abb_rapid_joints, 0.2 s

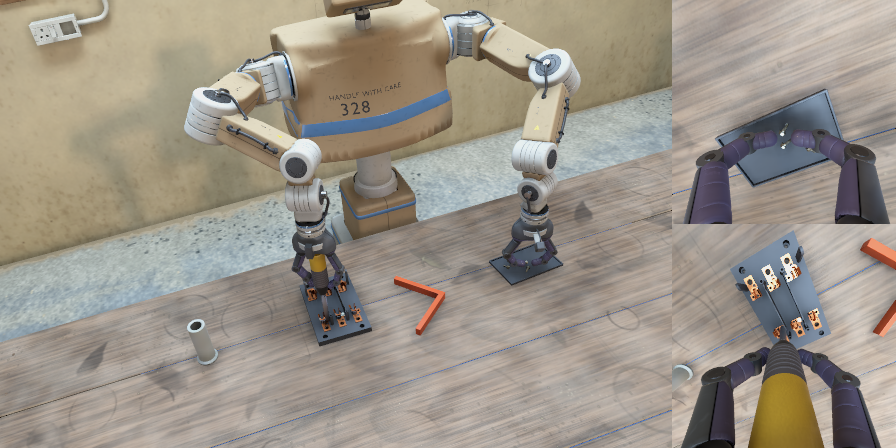R joints 109 30 -123 96 -64 12 94, 421 -273 134, 1 0 -100, 50 87 1, 26, tips 0 -22 145, 0 20 146. L joints 91 16 -127 72 -54 11 -138, 449 229 18, 0 -1 -100, -30 -95 1, 14, tips 0 15 130, 0 -15 131. Torso joints 495. Base. Camera 1372 -416 1025, -78 16 -61, 29 95 -12
T_ROB_R: MoveAbsJ [109.3,30.4,-123.3,95.9,-64.1,12.2,94.0], vmax, fine, tool0;
T_ROB_R: g_MoveTo 25.5;
T_ROB_R: Set_thumb [0.0,-21.7,145.4];
T_ROB_R: Set_index [0.0,20.4,145.6];
T_ROB_L: MoveAbsJ [91.3,15.9,-126.6,71.9,-54.4,10.8,-138.2], vmax, fine, tool0;
T_ROB_L: g_MoveTo 13.5;
T_ROB_L: Set_thumb [0.0,15.4,130.2];
T_ROB_L: Set_index [0.0,-14.7,130.7];
Set_torso [495.1];
Set_base [0.0,0.0,0.0];

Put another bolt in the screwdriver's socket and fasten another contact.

T_ROB_R: MoveAbsJ [108.1,30.5,-123.7,95.9,-63.1,11.1,93.9], vmax, fine, tool0;
T_ROB_R: g_MoveTo 10.9;
T_ROB_R: Set_thumb [0.0,0.4,136.5];
T_ROB_R: Set_index [0.0,-11.0,130.1];
T_ROB_L: MoveAbsJ [91.3,15.9,-126.6,71.9,-54.5,10.9,-138.2], vmax, fine, tool0;
T_ROB_L: Set_thumb [0.0,15.6,130.4];
T_ROB_L: Set_index [0.0,-14.9,130.8];
